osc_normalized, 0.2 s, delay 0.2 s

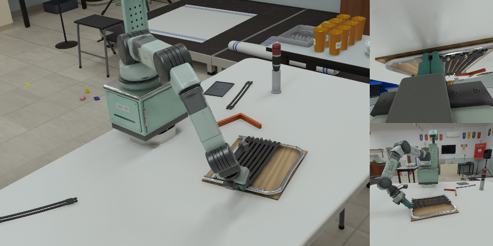R 528 -113 31, -13 57 -81, -97 -22 0, 6. Camera 1361 -1194 1006, -62 63 -47, 74 67 -8

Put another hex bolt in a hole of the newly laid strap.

[0.000, 0.000, 0.000, 0.000, 0.000, 0.000, 0.76]
